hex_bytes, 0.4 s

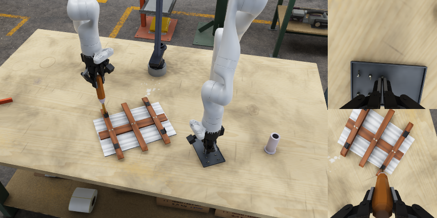R -266 787 940, 0 100 0, -59 0 -81, 30. L 180 986 745, 0 100 0, -37 0 93, 2. Camera 1014, 0 71 70, 100 0 0

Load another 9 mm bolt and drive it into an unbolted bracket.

7FE7FC815800800800FFF85986F6087A082E8DCFFF
